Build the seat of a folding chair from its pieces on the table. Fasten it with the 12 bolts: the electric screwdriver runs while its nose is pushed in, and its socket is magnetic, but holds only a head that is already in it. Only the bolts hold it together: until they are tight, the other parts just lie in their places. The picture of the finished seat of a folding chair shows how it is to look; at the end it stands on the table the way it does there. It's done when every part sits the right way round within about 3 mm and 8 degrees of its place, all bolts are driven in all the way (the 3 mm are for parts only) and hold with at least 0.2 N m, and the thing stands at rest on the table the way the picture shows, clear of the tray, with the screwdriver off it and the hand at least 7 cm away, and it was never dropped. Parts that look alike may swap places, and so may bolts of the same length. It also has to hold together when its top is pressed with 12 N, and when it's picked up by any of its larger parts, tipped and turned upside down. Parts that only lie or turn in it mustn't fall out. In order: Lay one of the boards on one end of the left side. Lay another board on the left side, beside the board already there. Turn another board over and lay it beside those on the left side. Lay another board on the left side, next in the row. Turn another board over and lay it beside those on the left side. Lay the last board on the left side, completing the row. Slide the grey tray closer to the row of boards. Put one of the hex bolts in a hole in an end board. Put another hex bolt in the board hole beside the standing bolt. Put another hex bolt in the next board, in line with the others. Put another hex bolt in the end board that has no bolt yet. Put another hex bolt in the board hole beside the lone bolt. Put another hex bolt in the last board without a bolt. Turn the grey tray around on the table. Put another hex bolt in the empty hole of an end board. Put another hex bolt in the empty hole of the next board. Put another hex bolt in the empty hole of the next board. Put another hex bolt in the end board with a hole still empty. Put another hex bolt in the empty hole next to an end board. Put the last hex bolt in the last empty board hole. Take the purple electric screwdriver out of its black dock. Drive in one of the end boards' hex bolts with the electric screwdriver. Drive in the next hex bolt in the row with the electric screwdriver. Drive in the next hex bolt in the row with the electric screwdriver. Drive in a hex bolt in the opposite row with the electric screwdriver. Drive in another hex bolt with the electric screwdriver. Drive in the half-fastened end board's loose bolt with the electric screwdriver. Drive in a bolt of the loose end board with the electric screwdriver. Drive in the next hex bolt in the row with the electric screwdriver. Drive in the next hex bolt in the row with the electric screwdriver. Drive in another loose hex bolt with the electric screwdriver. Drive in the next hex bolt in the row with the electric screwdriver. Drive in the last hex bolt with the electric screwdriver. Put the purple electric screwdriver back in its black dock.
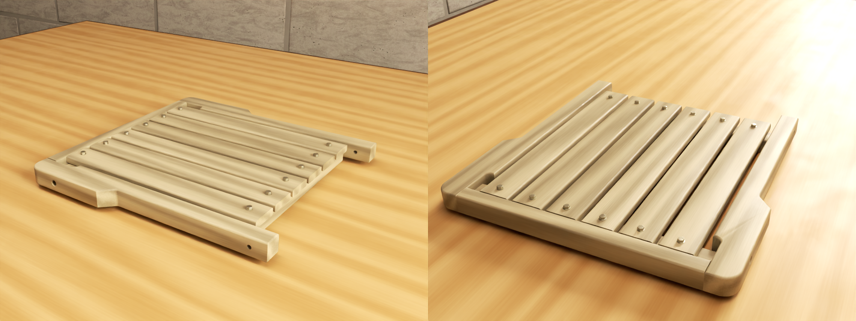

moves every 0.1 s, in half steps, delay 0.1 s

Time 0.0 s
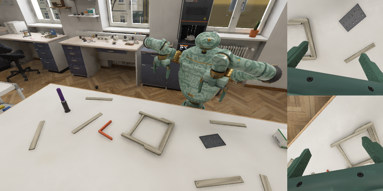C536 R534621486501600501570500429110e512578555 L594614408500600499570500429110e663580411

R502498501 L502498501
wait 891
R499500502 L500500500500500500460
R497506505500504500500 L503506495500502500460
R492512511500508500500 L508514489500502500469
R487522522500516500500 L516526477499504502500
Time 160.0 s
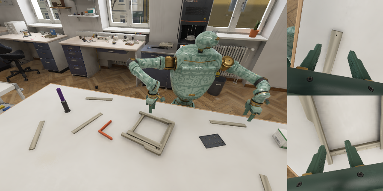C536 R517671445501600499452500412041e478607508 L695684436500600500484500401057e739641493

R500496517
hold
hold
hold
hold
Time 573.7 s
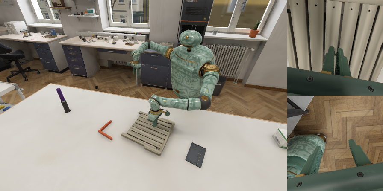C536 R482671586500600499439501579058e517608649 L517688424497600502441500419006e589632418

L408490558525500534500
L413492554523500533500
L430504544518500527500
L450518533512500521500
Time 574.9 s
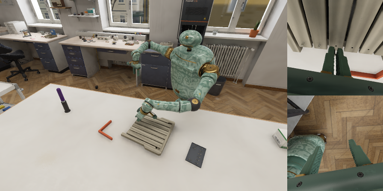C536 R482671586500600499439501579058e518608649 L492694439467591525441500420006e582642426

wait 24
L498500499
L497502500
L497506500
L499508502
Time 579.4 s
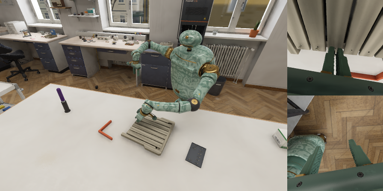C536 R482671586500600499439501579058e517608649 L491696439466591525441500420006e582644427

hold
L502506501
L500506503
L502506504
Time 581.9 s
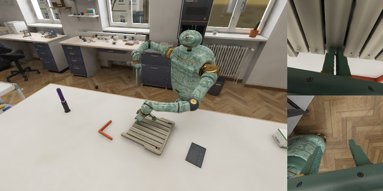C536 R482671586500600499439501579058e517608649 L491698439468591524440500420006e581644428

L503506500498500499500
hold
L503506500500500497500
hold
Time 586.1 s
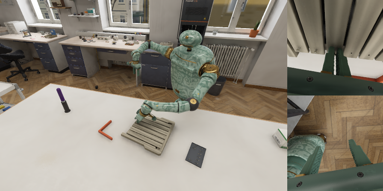C536 R482671586500600499439501579058e518608649 L491698439468592524440500420006e580644428

hold
hold
L502498501
L502492501
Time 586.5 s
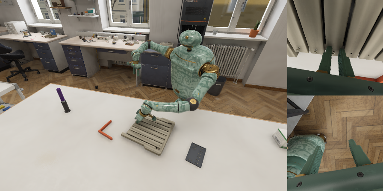C536 R482671586500600499439501579058e517608649 L491698439468592524440500420015e580644428

L501484498
L503474495
L513468492497500498505
L527466485494498491500
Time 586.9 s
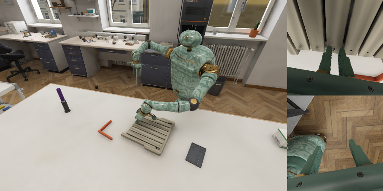C536 R482671586500600499439501579058e518608649 L491694438468592524440500420015e581642426

L544470475491498484500
L563480461486498478497
L582490452482498473500
L594496446481498467500
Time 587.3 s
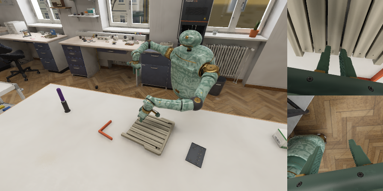C536 R482671586500600499439501579058e518608649 L502689432480597515442500419017e587637420

L600498443480496466500
L605500444478496465500
L606500442479496464500
L603500443479496464500
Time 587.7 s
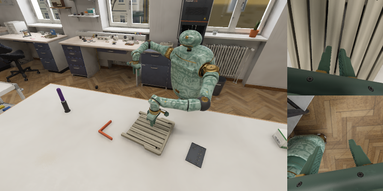C536 R482671586500600499439501579058e518608649 L526688418506600498445502417017e595631415

L603502443479496464500
L603506443479496464500
L602506442481496465500
L606504439480496466500
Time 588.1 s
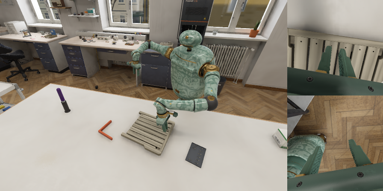C536 R482671586500600499439501579058e518608649 L545689408528595485447502415017e602628411

L607502438478496465500
L606500439479496464500
L602498442479496464500
L599500442478496465500
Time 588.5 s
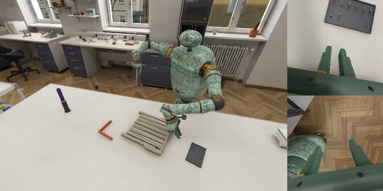C536 R482671586500600499439501579058e518608649 L567690395551582473450502413017e610625408

L598502444478496465500
L591506449478496468500
L577512459482496473500
L563520469486498478500e506504499
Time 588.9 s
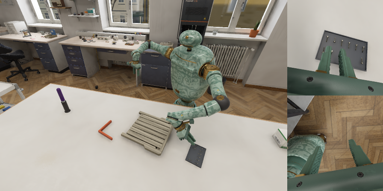C536 R482671586500600499439501579058e518608649 L587691384569563463453500412017e615626408

L546524479491500484500
L525526488496500492500
L511526495498498496500
L503518500
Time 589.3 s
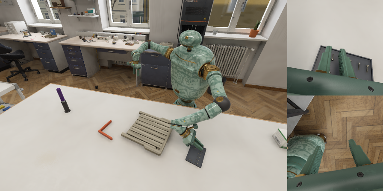C536 R482671586500600499439501579058e518608649 L595697379575553461454499411017e614628408

L500510500
L500504500
hold
hold
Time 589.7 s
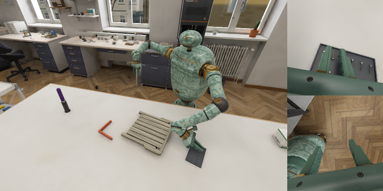C536 R482671586500600499439501579058e518608649 L595698379575553461454499411017e614629408

hold
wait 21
L502500501500500500495
L500502500
L500504500500502500500
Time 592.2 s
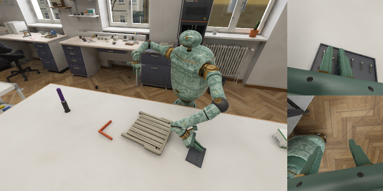C536 R482671586500600499439501579058e518608649 L595699379575553461454499411012e614629408

L500508500
L500514500
L500514500
L499512502
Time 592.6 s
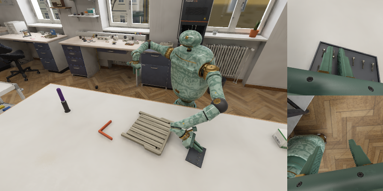C536 R482671586500600499439501579058e518608649 L595701379575553460453500411012e613631409

L500508500
L500504500
L499502502
L500502503500502500488
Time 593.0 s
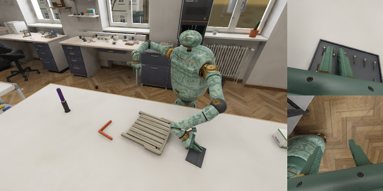C536 R482671586500600499439501579058e518608649 L594702379575553460453499411012e612632409

hold
L502502501
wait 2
L502498501
L500492500
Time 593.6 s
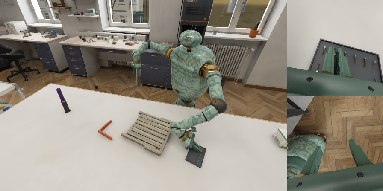C536 R482671586500600499439501579058e517608649 L594702380575553460453499412006e612632409

L497482500500498503500
L493470503
L481466506500496507500
L464468514501494513500
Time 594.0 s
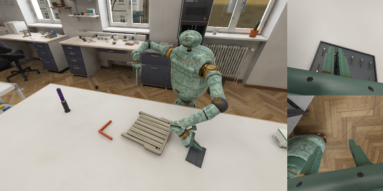C536 R482671586500600499439501579058e517608649 L591696381573556461455498411006e613628408

L442474520502490521500
L421480526504486529500
L405486531504484537500
L394492536504484539500
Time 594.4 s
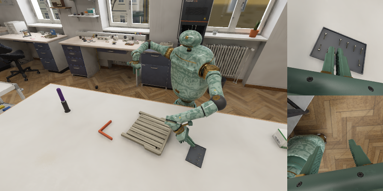C536 R482671586500600499439501579058e517608649 L576693386564570469464492407006e607625409

L389492537503482541500
L386492538503482541500
L387494536503482541500
L388494534503484541500
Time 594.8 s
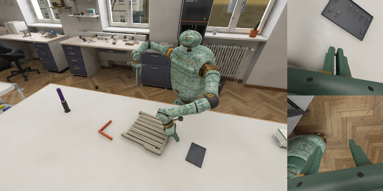C536 R482671586500600499439501579058e517608649 L549691394541589479482485403006e597624412

L388494534503484541500
L390492536504484544500
L391490534504482544500
L388488532503482541500
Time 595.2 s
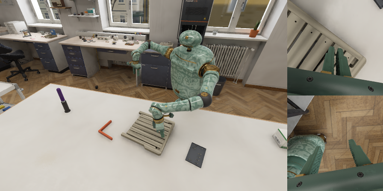C536 R482671586500600499439501579058e517608649 L525689402515598486500485401006e589625416

L386488530503482541500
L387486533502482543500
L389484533502482543500
L389484533502484543500
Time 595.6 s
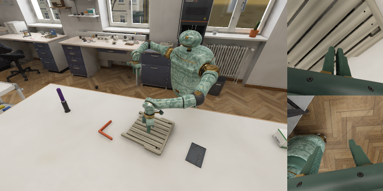C536 R482671586500600499439501579058e517608649 L504687408491599488515490402006e581626422

L393488531503484541500
L403494527503484538500
L420506520500488532500
L439518514500492524500
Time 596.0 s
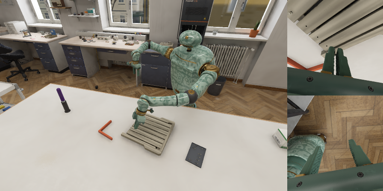C536 R482671586500600499439501579058e517608649 L483686414467594488527497404006e573629429

L463526508501494516500
L483530503499496509500
L496526499
L500518500
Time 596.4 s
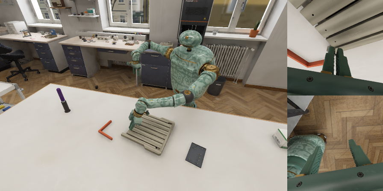C536 R482671586500600499439501579058e517608649 L478692415460591487530499405006e571632432

L503510500
L503504500
hold
hold
hold
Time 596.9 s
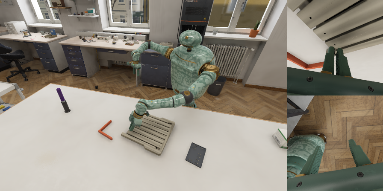C536 R482671586500600499439501579058e518608649 L478693415460591487530499405006e571633432

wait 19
L500502503
L500506503
L500508503
L499508502
L500508500
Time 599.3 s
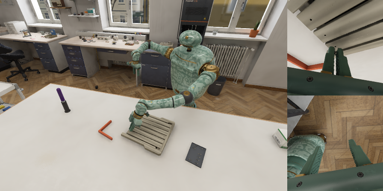C536 R482671586500600499439501579058e518608649 L478695416460591487530499405006e570634433

L500508500
L502508501
L502510501
hold
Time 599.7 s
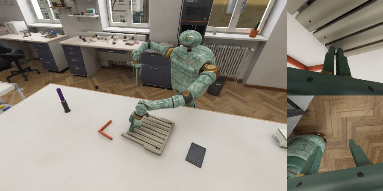C536 R482671586500600499439501579058e517608649 L478696416460590486530499405006e570635434

L503510500
hold
hold
hold
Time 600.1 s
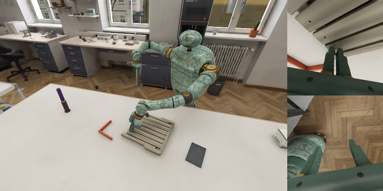C536 R482671587500600499439501579058e517608649 L478696416459590486530499405006e570635433

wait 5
L503508500
hold
L501506498
L500506500
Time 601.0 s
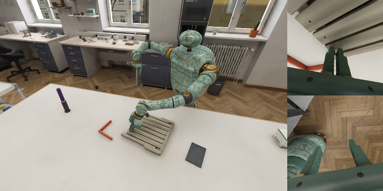C536 R482671586500600499439501579058e517608649 L478696416460590487530499405006e570635433

L500506503
hold
L503506502
hold
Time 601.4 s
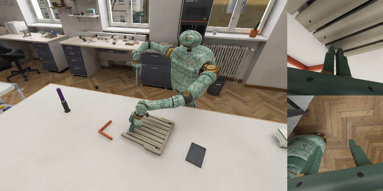C536 R482671586500600499439501579058e517608649 L478696416460590486530499405006e570635433

L505506503
L506506502
L506508499
hold
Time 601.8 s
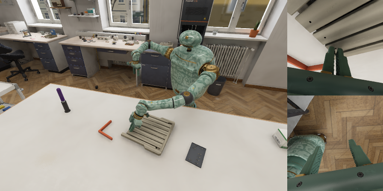C536 R482671586500600499439501579058e518608649 L478696416459590486530499405006e571635433

L507506497
L505508496
L503508495
L503504500
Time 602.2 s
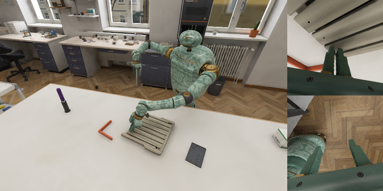C536 R482671586500600499439501579058e518608649 L478697415460591487530500405006e570635433

L502500501500500500500
L502502501
L502504501501502498500
L502506501
